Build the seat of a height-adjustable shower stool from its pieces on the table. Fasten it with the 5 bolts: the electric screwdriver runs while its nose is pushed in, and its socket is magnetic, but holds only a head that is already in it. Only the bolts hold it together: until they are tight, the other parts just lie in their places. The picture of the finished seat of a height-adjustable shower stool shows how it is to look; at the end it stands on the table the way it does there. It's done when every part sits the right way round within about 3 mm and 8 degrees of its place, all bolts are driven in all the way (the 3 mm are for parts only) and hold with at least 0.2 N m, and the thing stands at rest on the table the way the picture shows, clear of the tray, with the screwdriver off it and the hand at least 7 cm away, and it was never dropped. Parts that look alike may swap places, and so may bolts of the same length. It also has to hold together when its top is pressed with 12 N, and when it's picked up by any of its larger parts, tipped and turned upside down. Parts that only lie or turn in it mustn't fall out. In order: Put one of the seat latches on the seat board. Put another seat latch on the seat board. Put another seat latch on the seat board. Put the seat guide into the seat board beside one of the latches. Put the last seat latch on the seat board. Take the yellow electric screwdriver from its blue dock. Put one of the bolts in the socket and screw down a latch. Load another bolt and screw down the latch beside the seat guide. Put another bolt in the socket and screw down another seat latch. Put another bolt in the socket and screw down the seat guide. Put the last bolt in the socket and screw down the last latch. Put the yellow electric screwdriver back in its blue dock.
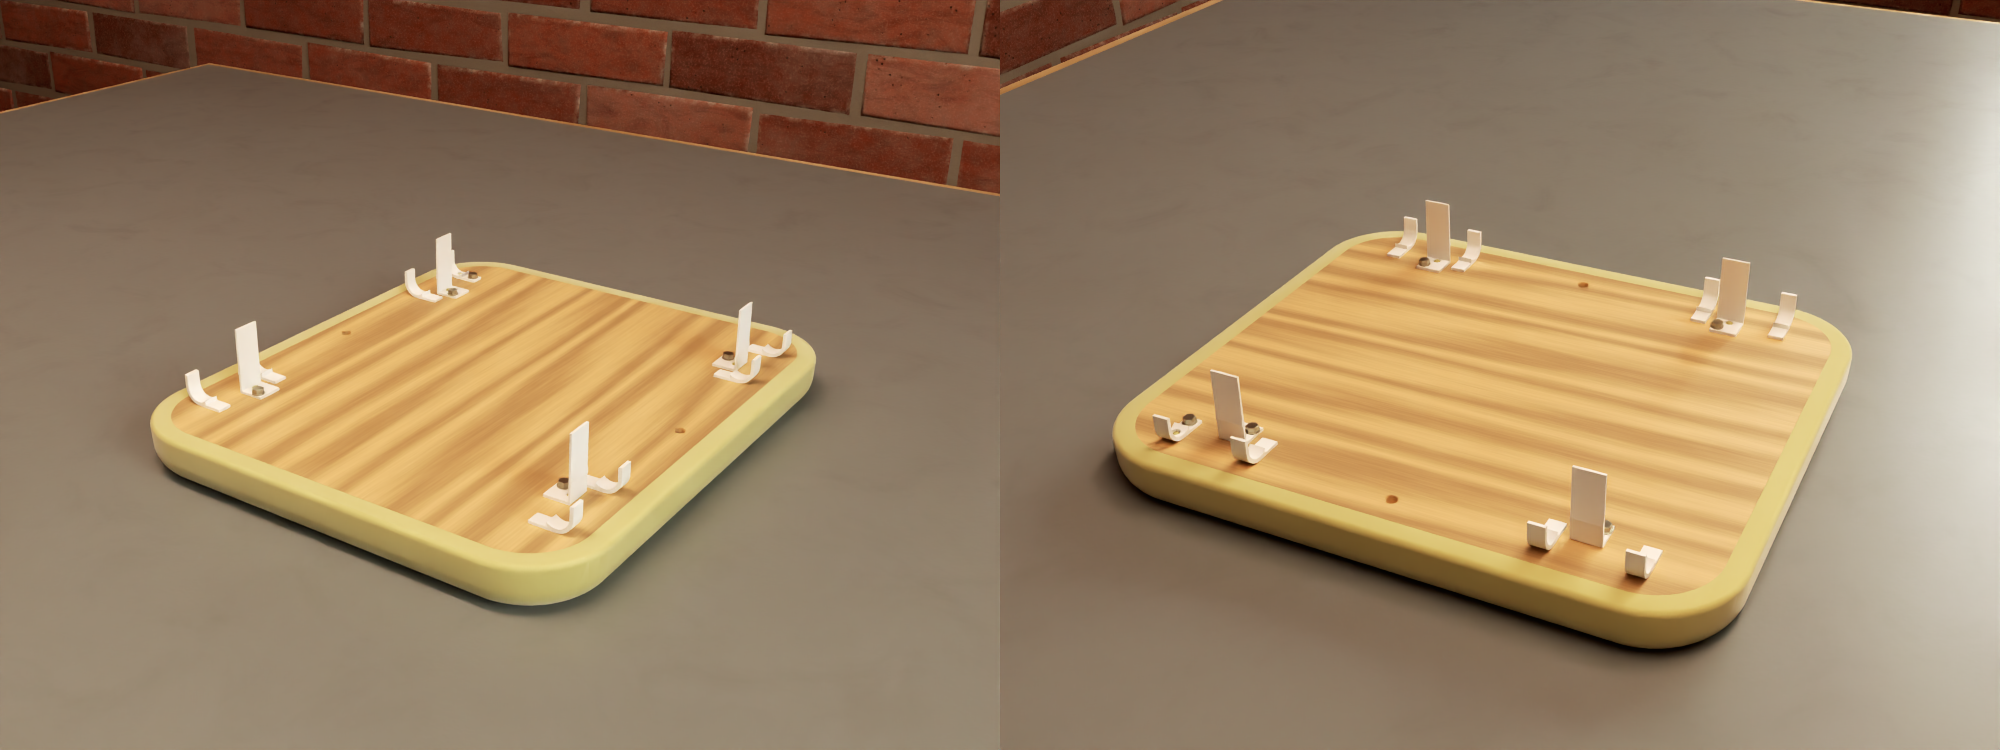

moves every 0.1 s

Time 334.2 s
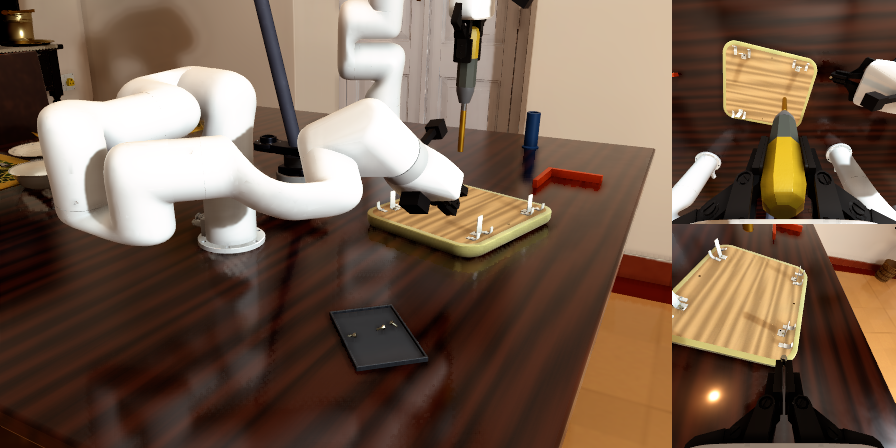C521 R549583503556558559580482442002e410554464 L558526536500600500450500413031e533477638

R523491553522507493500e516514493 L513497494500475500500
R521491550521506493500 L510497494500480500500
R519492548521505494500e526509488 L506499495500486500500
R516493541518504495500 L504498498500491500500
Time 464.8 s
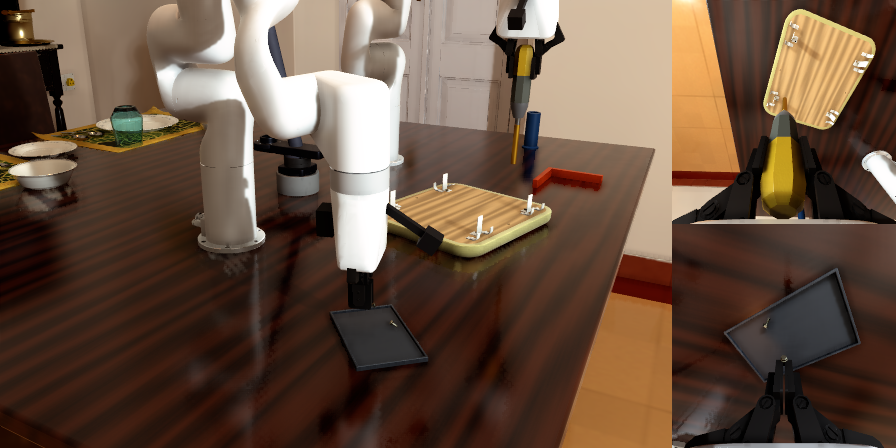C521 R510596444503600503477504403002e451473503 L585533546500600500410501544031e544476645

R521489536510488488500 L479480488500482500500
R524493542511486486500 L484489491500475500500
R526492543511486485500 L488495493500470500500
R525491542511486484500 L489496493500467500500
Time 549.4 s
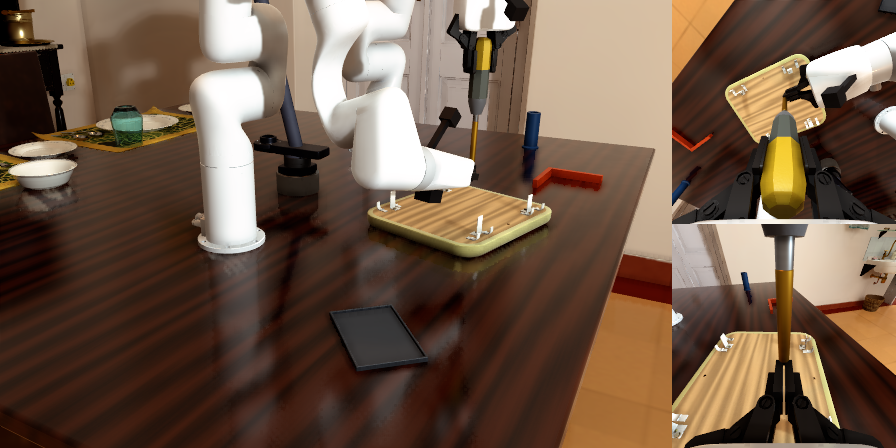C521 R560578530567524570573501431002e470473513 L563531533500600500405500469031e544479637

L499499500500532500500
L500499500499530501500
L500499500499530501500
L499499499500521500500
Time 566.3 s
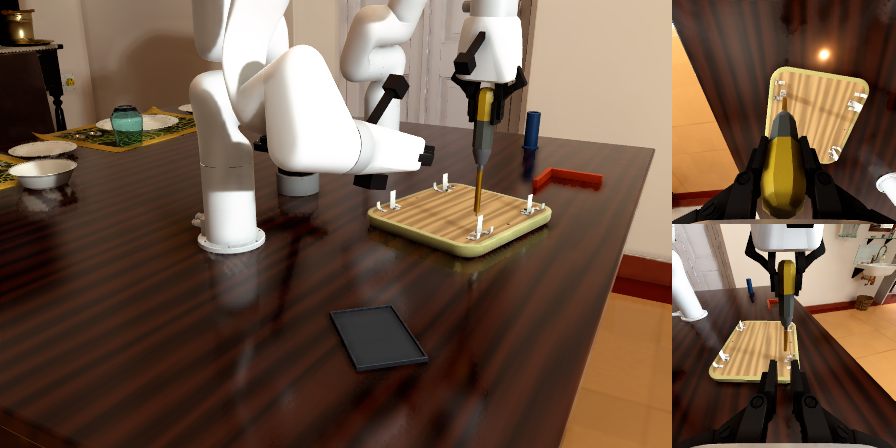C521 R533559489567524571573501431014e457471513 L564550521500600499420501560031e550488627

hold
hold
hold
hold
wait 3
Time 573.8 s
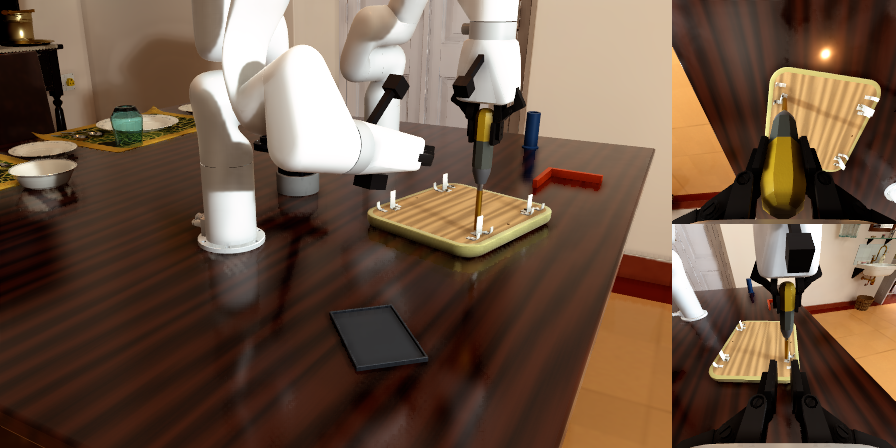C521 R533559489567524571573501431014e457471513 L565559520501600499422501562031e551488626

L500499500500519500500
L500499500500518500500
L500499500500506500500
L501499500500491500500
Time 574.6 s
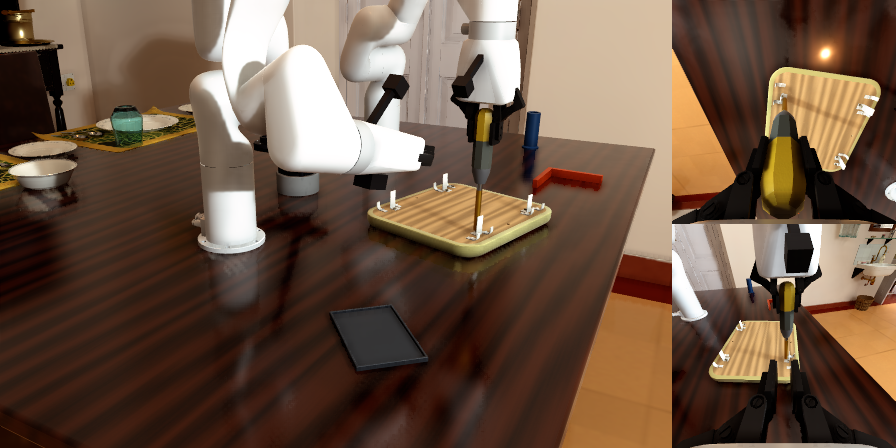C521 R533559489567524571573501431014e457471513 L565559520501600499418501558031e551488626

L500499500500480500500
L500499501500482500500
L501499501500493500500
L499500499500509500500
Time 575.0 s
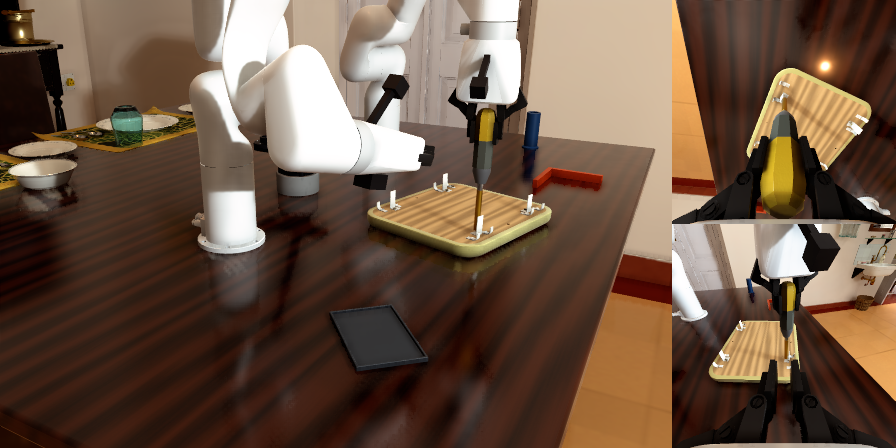C521 R533559489567524571573501431014e457471513 L565559521500600499407501538031e550488626

L498500499500518500500
L500500500500520500500
L501499500500513500500
L501499500
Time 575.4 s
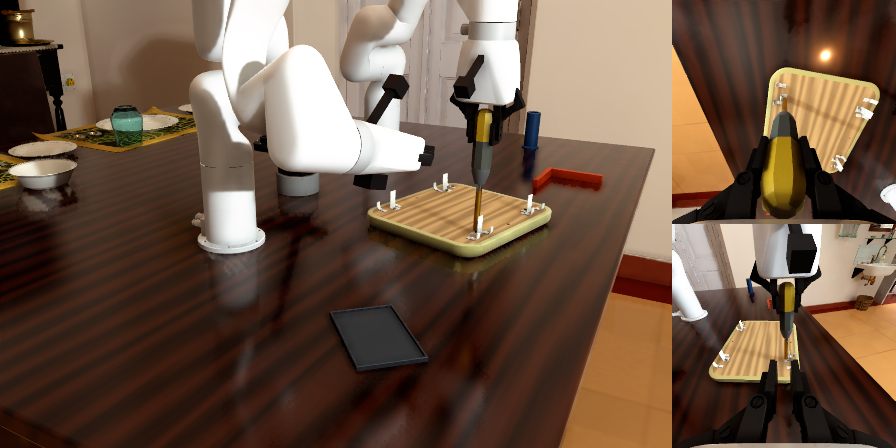C521 R533559489567524571573501431014e457471513 L565559520500600499419501559031e551488626

L500499500500501500500
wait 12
L500500500
hold
L500502500
L500503500
L500504500
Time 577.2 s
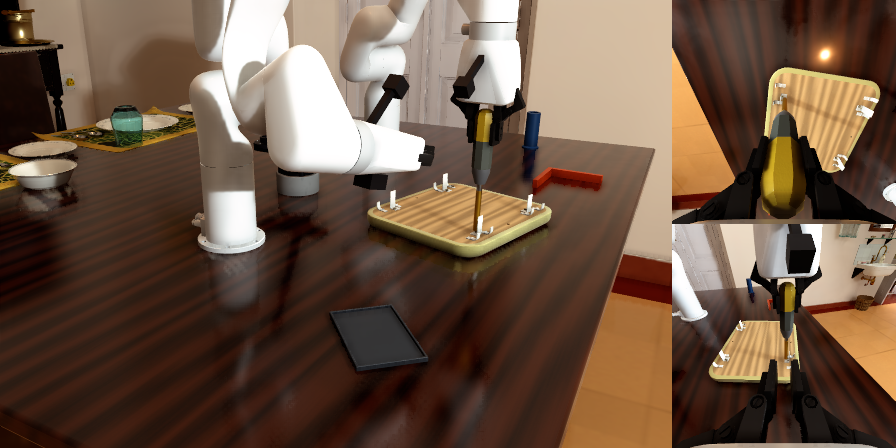C521 R533559489567524571573501431014e457471513 L565559520500600499420501560031e551488626

L500505500
L500506500
hold
hold
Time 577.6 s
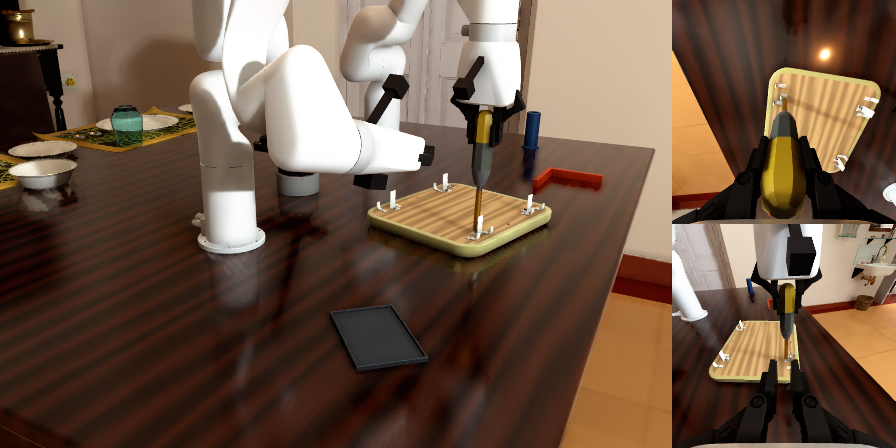C521 R533559489567524571573501431014e457471513 L565560520500600500420500560031e551488626

L500505501
hold
hold
L500505500
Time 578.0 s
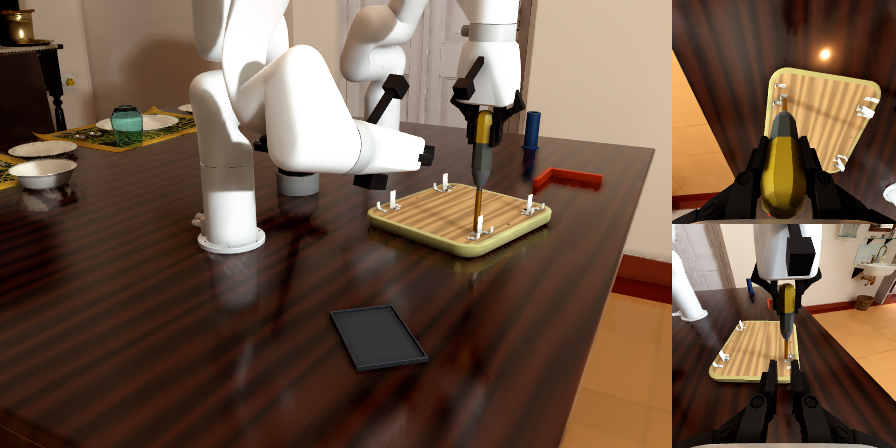C521 R533559489567524571573501431014e457471513 L565560520500600499420501560031e551488626

hold
hold
L500505501
hold
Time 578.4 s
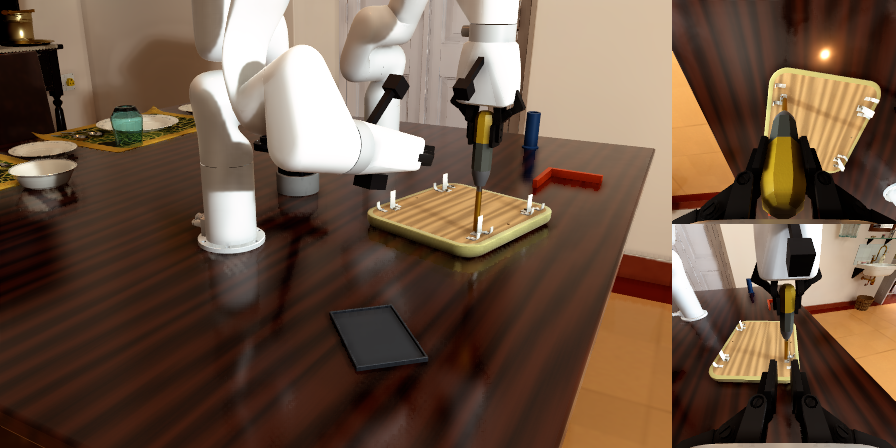C521 R533559489567524571573501431014e457471513 L565560520500600500420501560031e551488626

hold
L500505500
L500506500
hold
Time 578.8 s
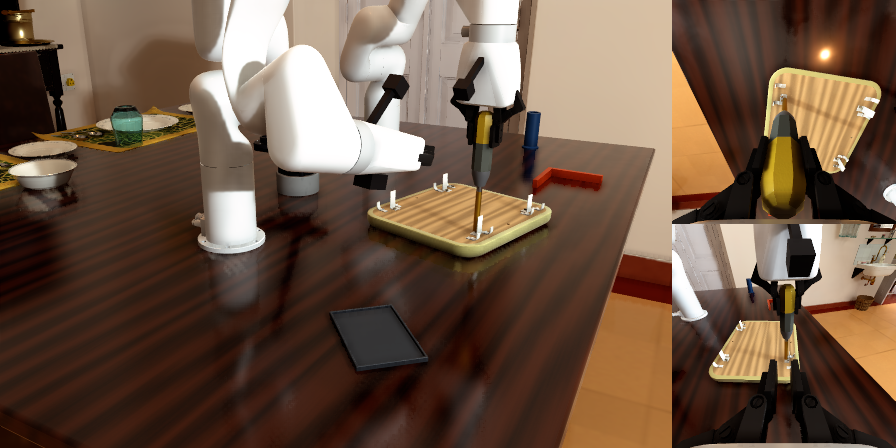C521 R533559489567524571573501431014e457471513 L565560520500600500420500560031e551488626

hold
hold
hold
hold
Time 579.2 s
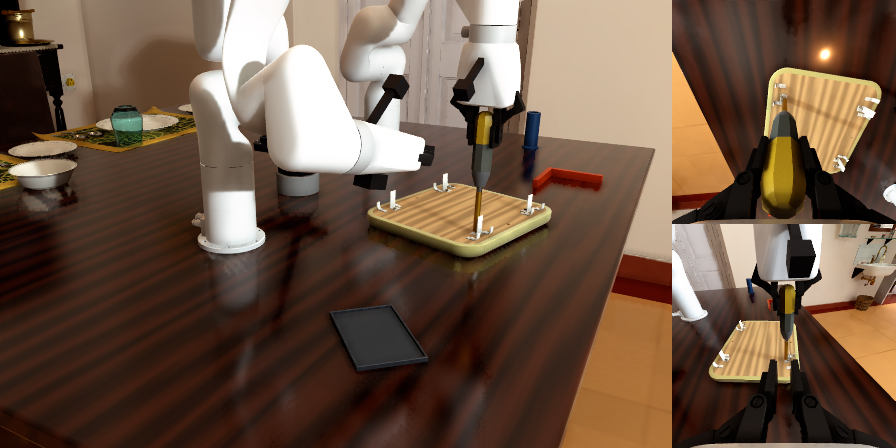C521 R533559489567524571573501431014e457471513 L565560520500600500420500560031e551488626

hold
hold
L500505501
hold
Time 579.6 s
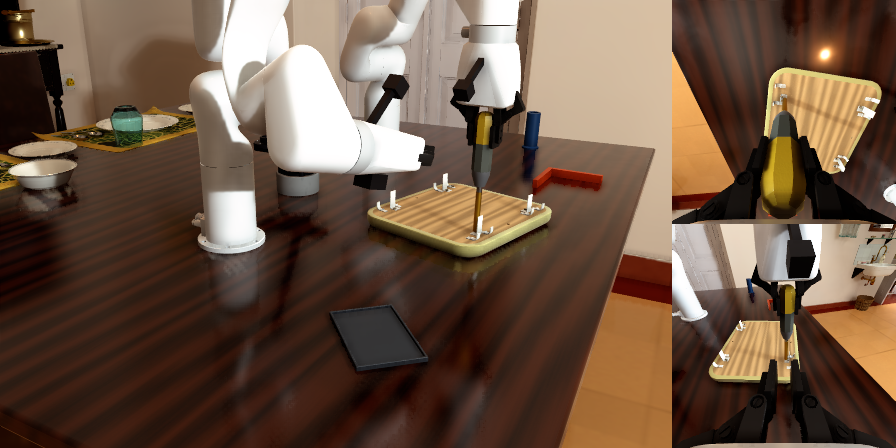C521 R533559489567524571573501431014e457471513 L565560520500600500420501560031e551488626

L500506501
hold
hold
hold
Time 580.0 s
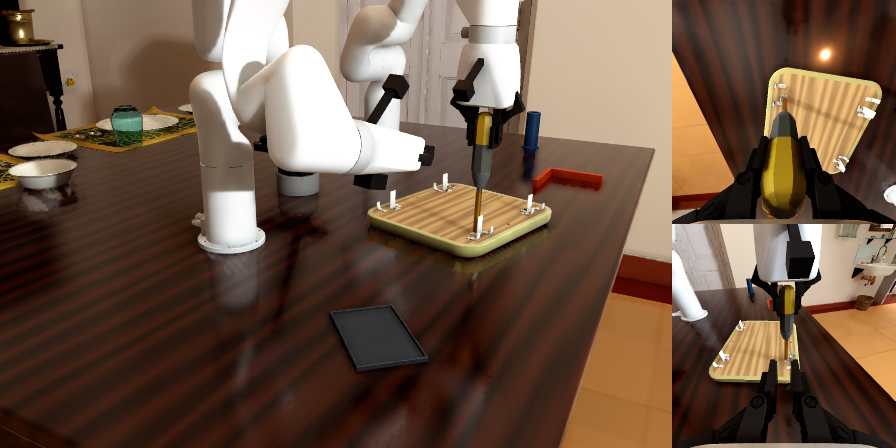C521 R533559489567524571573501431014e457471513 L565561520500600499420501560031e551488626

hold
hold
L500506500
hold
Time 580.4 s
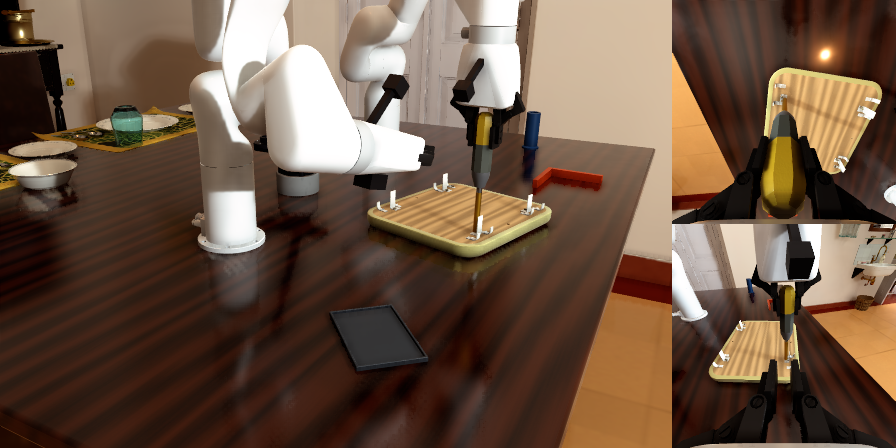C521 R533559489567524571573501431014e457471513 L565561520500600499420501560031e551488626

hold
hold
hold
hold
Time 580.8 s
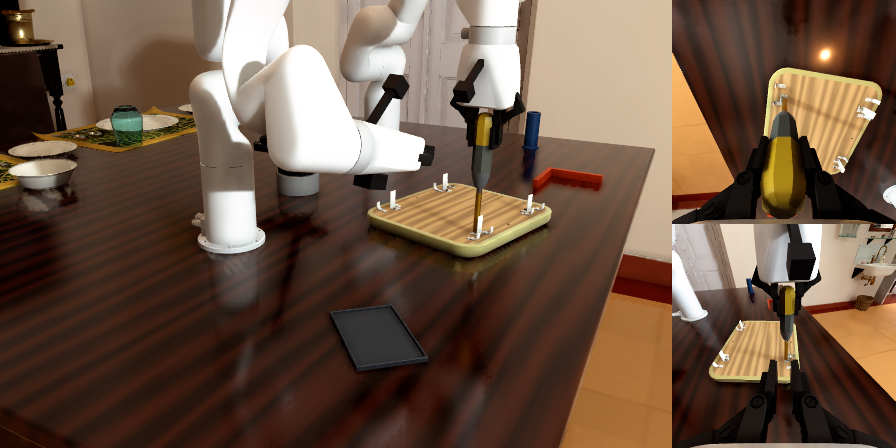C521 R533559489567524571573501431014e457471513 L565561520500600500419500559031e551488626

hold
L500506501
hold
hold
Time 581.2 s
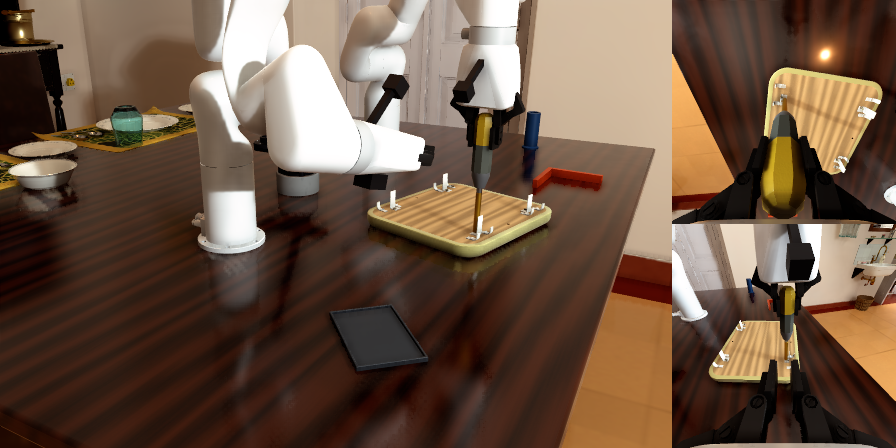C521 R533559489567524571573501431014e457471513 L565561520500600499420501560031e551488626

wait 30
L500505500
L500504500500499500500
L500504501500497500500
L500503501500496500500
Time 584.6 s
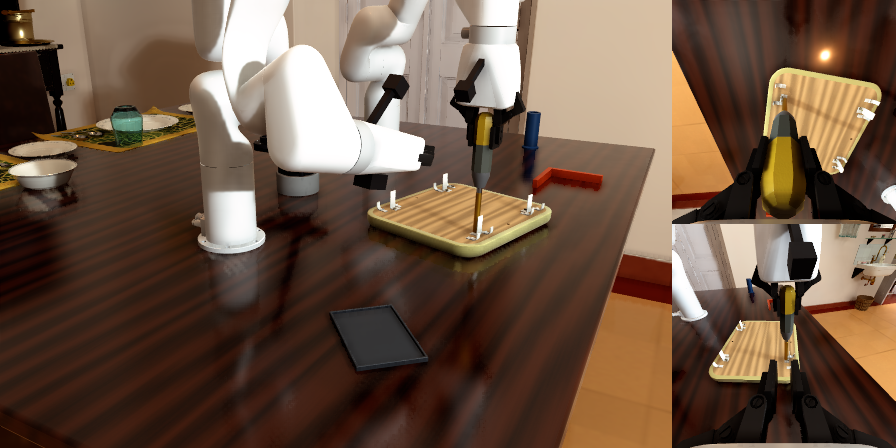C521 R533559489567524571573501431014e457471513 L565561520500600499418501557031e551488626

L500501501500497500500
L500499500500498500500
L500497500
L500494500
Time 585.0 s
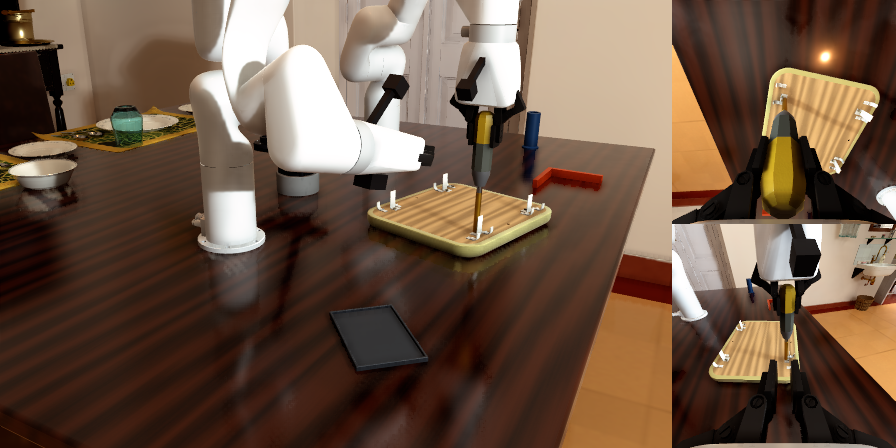C521 R533559489567524571573501431014e457471513 L565560520500600499417500555031e551488626

L500488501
L500480502
L500474504
L502475510500499500500
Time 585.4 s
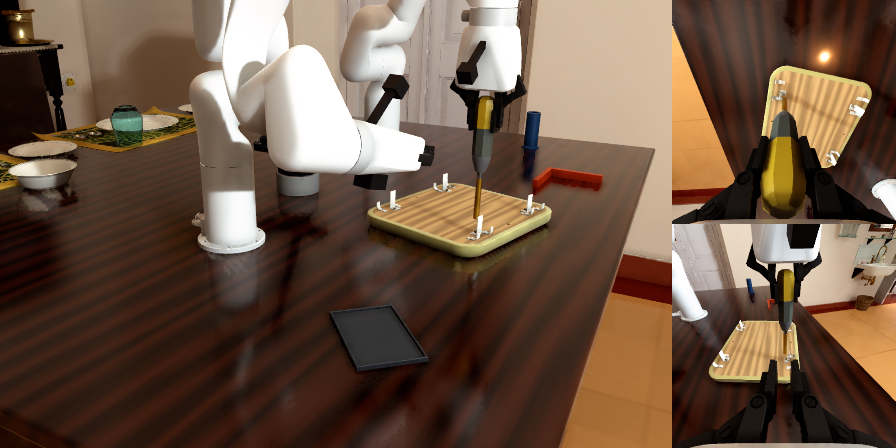C521 R533559489567524571573501431014e457471513 L565553522500600500417500555031e550487627

L508476522500497500500
L514481533500495500500
L518490543501494500500
L521493549500493500500
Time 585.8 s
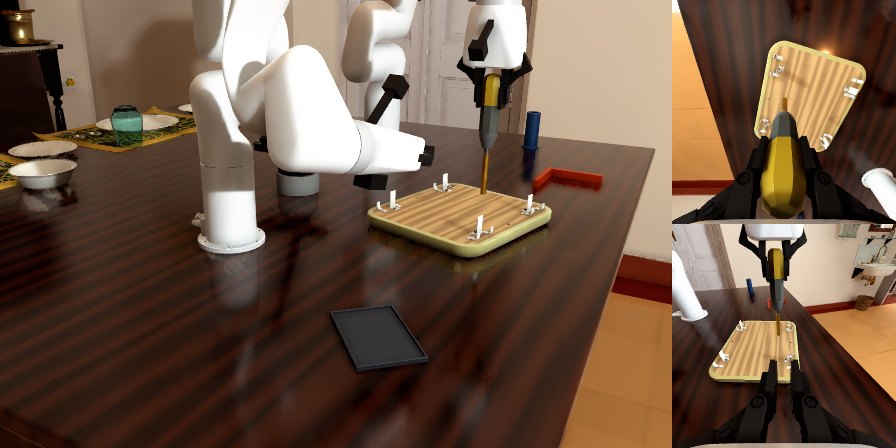C521 R533559489567524571573501431014e457471513 L571546537501600499413501549031e547479639

L522494551500492500500
L523496553500492500500
L523496553501493500500
L523496552501493500500
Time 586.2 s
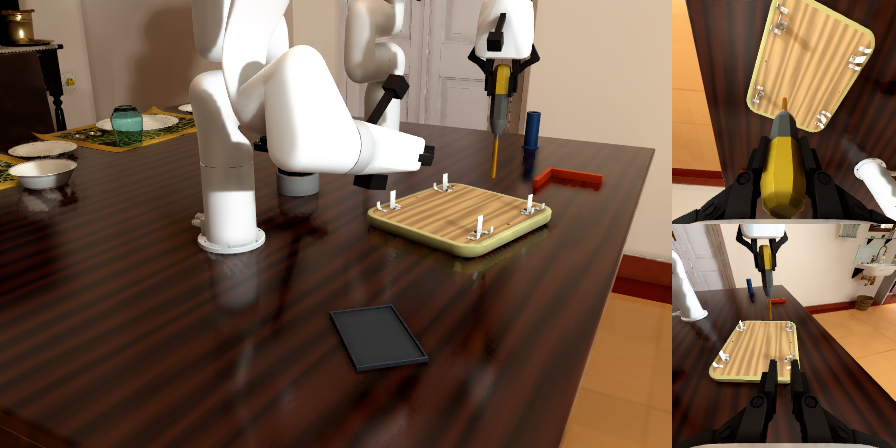C521 R533559489567524571573501431014e457471513 L580544559501600499408501539031e538472655

L522496550501493500500
L523495551500493500500
L522495552500493501500
L522495553500492500500
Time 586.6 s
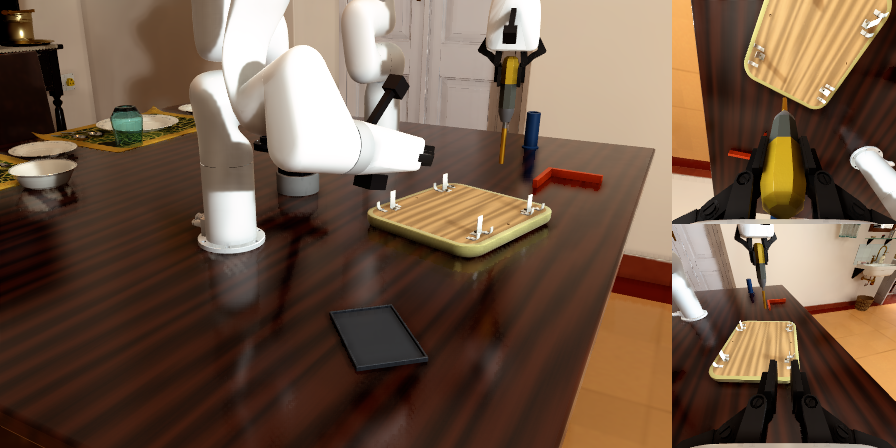C521 R533559489567524571573501431014e457471513 L589543581501600499404501529031e527470666

L522495553501492500500
L521495550501493500500
L522495551500493500500
L522496552500493500500
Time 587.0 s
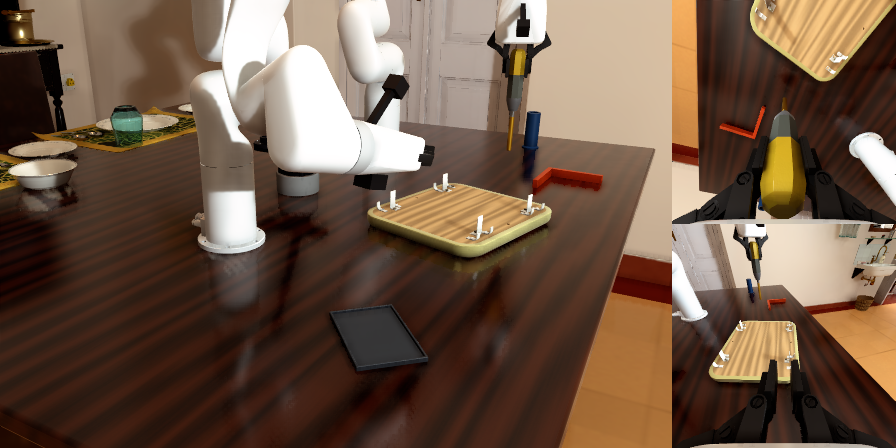C521 R533559489567524571573501431014e457471513 L598541603501600499402501519031e519470674

L521496550500493500500
L521495550501493500500
L522494552501492500500
L522494552500492500500
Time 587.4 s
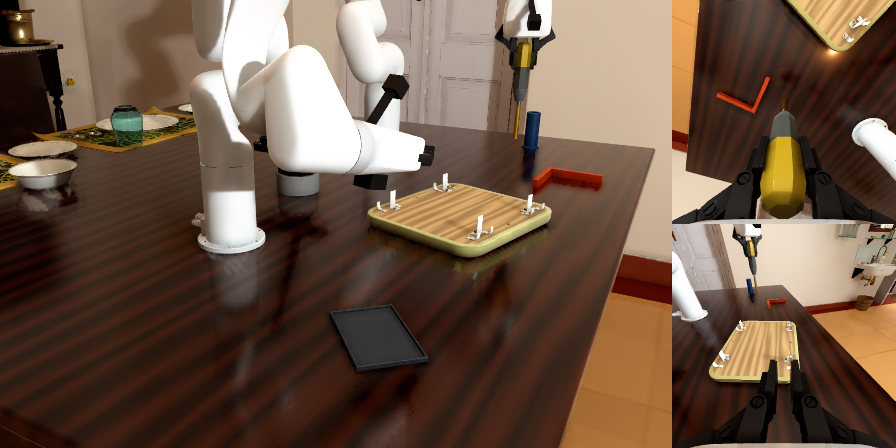C521 R533559489567524571573501431014e457471513 L607540625501600499400501508031e514471677

L521495551500493500500
L522495551500493500500
L521496550500493500500
L522496551501493500500
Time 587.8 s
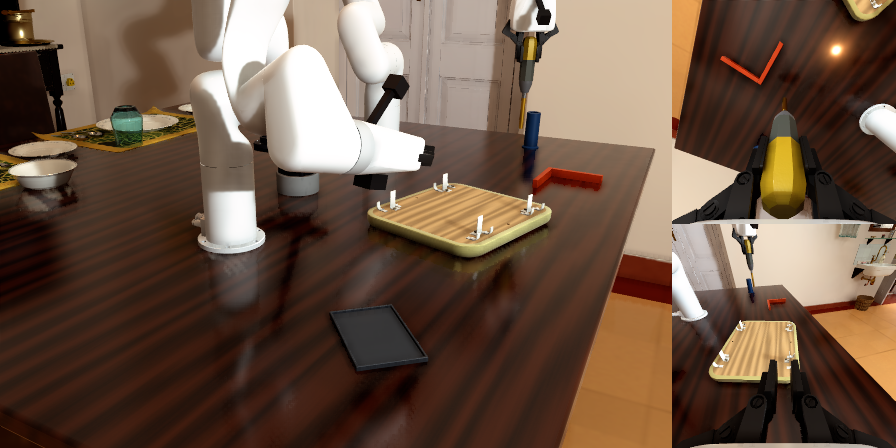C521 R533559489567524571573501431014e457471513 L616538647501600499400501498031e513472678

L521496551501493500500
L522496550500493500500
L522496551500492499500
L522497550500493500500
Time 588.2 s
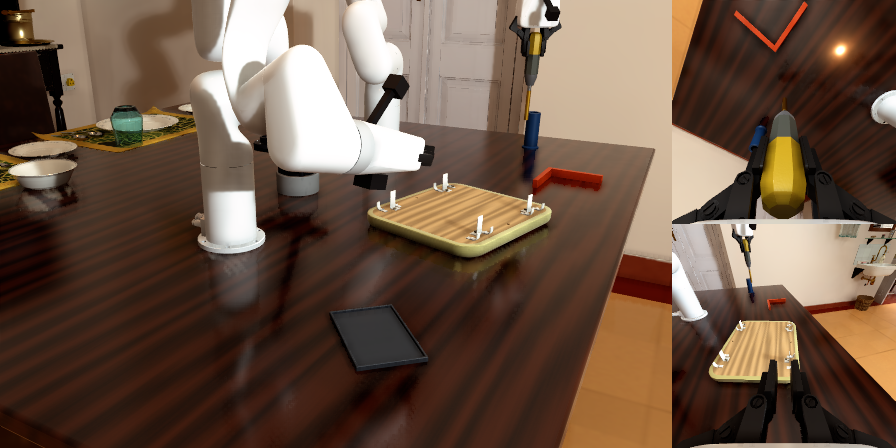C521 R533559489567524571573501431014e457471513 L625537668501600500401501487031e517471677

L522496550500493500500
L522496550500493500500
L522495551501493499500
L522495553501492499500
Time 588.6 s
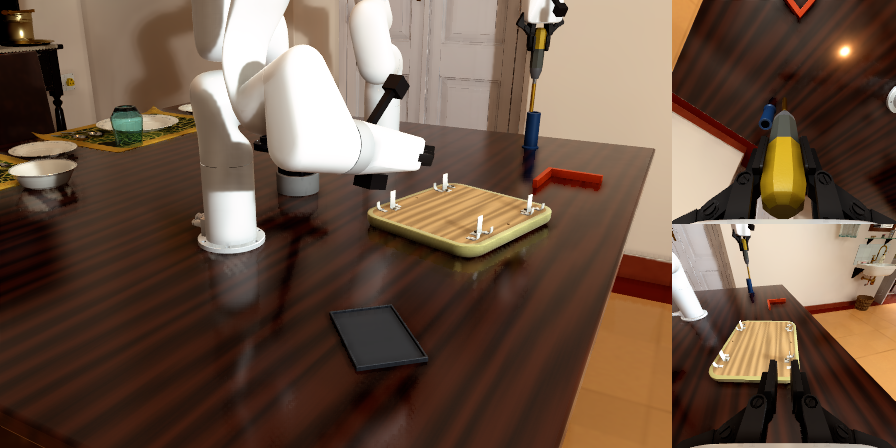C521 R533559489567524571573501431014e457471513 L634536690501600500403501477031e526470676

L521496551500492500500
L520499545500494500500
L517504537500495500500
L511509526501496499500
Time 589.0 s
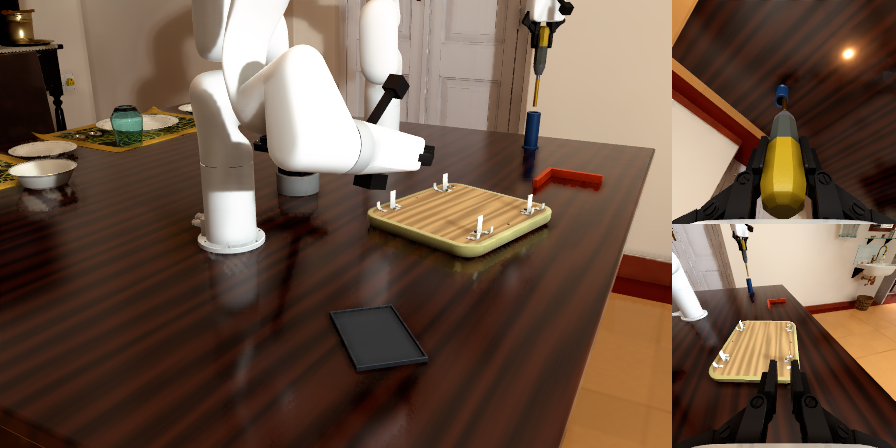C521 R533559489567524571573501431014e457471513 L641537708501600500405501468031e538470675

L506511513
L502509505
L500505501500500500500
hold
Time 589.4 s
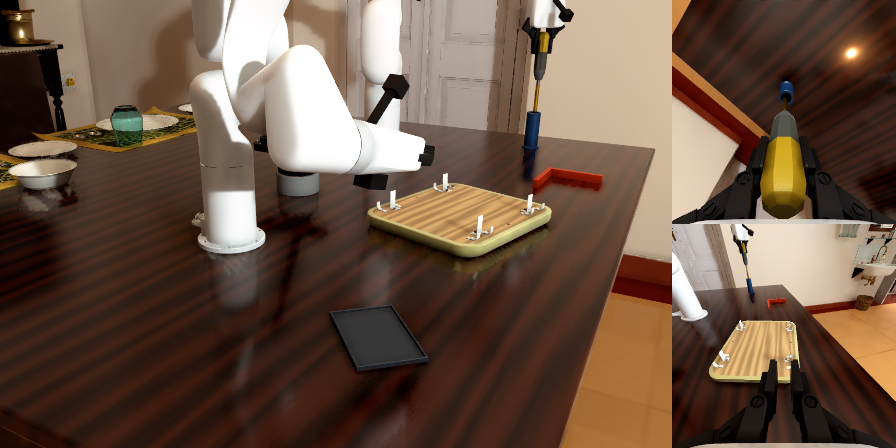C521 R533559489567524571573501431014e457471513 L642540711501600500406501467031e541470675

hold
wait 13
L500500500
L500502500
L500506499
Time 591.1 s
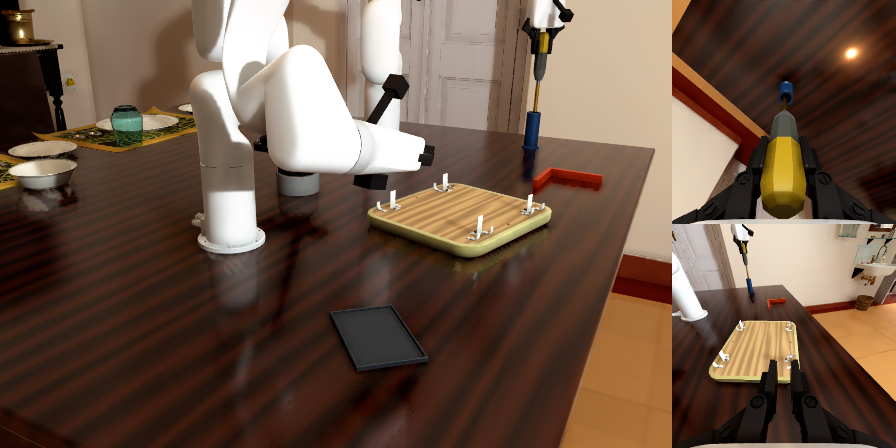C521 R533559489567524571573501431014e457471513 L642541711501600500406501467031e541470675

L500513499
L499520500
L499526500
L500528501
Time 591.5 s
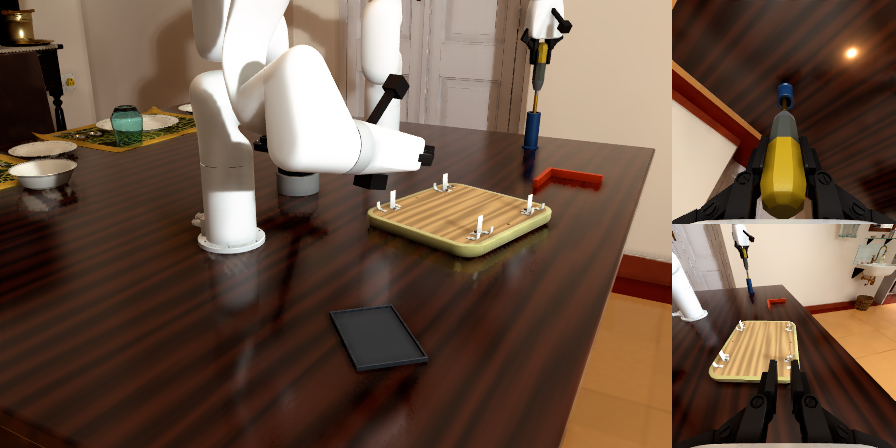C521 R533559489567524571573501431014e457471513 L642549710501600500406501467031e542471675

L500529500
L500526500
L500518500
L500510500
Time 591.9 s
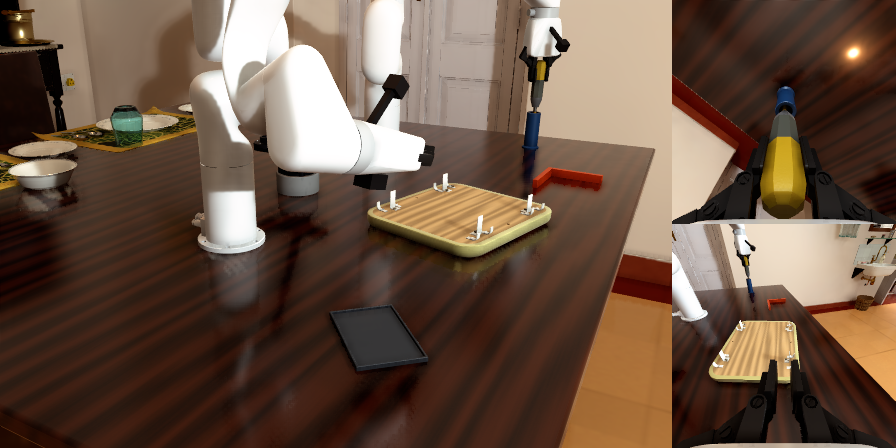C521 R533559489567524571573501431014e457471513 L642560710501600500406501467031e544471674

hold
L500501500
hold
hold
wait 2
